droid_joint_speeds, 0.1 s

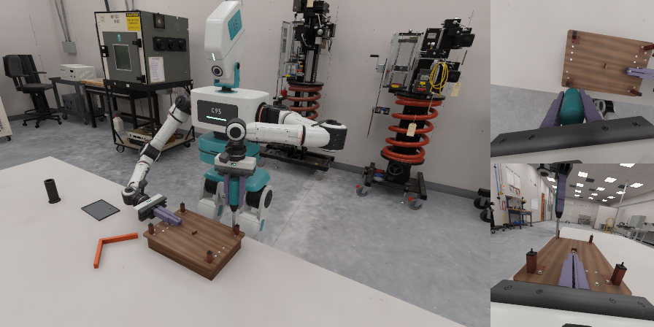R joints 28 28 -49 75 -50 55 -100, 454 31 78, 3 99 -11, 100 -3 1, 2. L joints 95 58 -90 121 -86 93 79, 382 233 195, 1 0 -100, 26 -97 0, 37. Torso joints 357. Base. Camera 1070 628 687, -81 -42 -40, -48 88 4

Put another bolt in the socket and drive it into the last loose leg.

[0.00, 0.00, 0.00, 0.00, 0.00, 0.00, 0.00, 0.98, 0.00, 0.00, 0.00, 0.00, 0.00, 0.00, 0.00, 1.00, 0.000, 0.000, 0.000, 0.00]
